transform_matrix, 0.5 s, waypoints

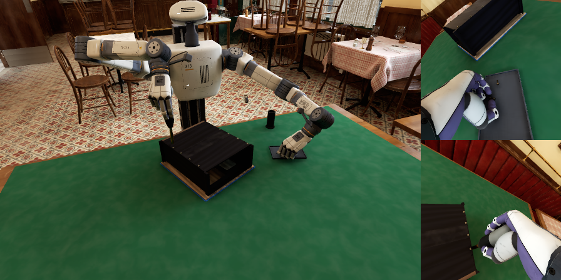R 550 -211 1034, -1 6 -100, 96 -28 -3, 25, tips 15 23 124, 24 62 125, 7 65 125, -11 44 56, -22 41 51. L 610 272 760, -16 -2 -99, -8 100 0, 5, tips 18 -33 106, 18 -62 108, 6 -44 74, -10 -40 66, -21 -39 60. Base. Camera 1362 -283 1441, -81 22 -55, 29 96 -4
right matrix: 0.280 0.960 -0.015 0.550 0.959 -0.279 0.056 -0.211 0.050 -0.030 -0.998 1.034; gripper: 0.025; thumb: 0.015 0.023 0.124; index: 0.024 0.062 0.125; middle: 0.007 0.065 0.125; ring: -0.011 0.044 0.056; little: -0.022 0.041 0.051
left matrix: -0.984 -0.082 -0.158 0.610 -0.080 0.997 -0.016 0.272 0.159 -0.003 -0.987 0.760; gripper: 0.005; thumb: 0.018 -0.033 0.106; index: 0.018 -0.062 0.108; middle: 0.006 -0.044 0.074; ring: -0.010 -0.040 0.066; little: -0.021 -0.039 0.060
base: 0.000 0.000 0.000

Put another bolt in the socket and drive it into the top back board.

right matrix: 0.280 0.960 -0.014 0.549 0.959 -0.279 0.056 -0.211 0.049 -0.029 -0.998 1.035; gripper: 0.010; thumb: 0.016 0.047 0.116; index: 0.022 0.052 0.122; middle: 0.006 0.052 0.120; ring: -0.011 0.044 0.055; little: -0.021 0.041 0.051
left matrix: -0.984 -0.082 -0.158 0.609 -0.080 0.997 -0.016 0.272 0.158 -0.003 -0.987 0.758; thumb: 0.018 -0.032 0.107; little: -0.021 -0.040 0.059
